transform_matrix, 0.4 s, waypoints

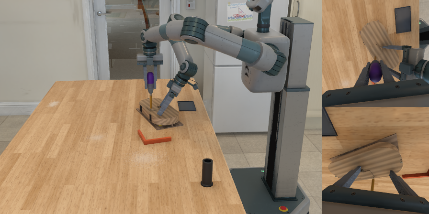R 581 90 831, 52 -8 -85, 16 99 0, 110. L 636 79 952, 0 -1 -100, -100 0 0, 34. Base. Camera 646 1947 1562, -3 -93 -36, -100 4 -1
right matrix: -0.837 0.157 0.524 0.581 0.133 0.988 -0.084 0.090 -0.530 0.000 -0.848 0.831; gripper: 0.110
left matrix: -0.004 -1.000 -0.001 0.636 -1.000 0.004 -0.008 0.079 0.008 0.001 -1.000 0.952; gripper: 0.034
base: 0.000 0.000 0.000

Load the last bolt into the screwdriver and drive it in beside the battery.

right matrix: -0.837 0.160 0.523 0.572 0.141 0.987 -0.076 0.091 -0.529 0.010 -0.849 0.866; gripper: 0.099
left matrix: -0.013 -1.000 0.003 0.637 -1.000 0.013 -0.013 0.078 0.012 -0.004 -1.000 0.989; gripper: 0.024
